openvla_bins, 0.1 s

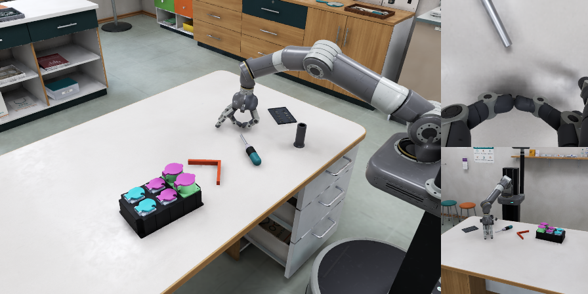R 97 -96 1713, -9 81 58, -97 -20 14, 0, tips 0 -13 158, 30 105 171, 0 9 160, -30 106 171. Base. Camera 915, 1 -82 -57

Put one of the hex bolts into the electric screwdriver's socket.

123 132 125 128 118 121 0 128 128 128 128 128 128 128 128 128 128 128 128 128 128 128
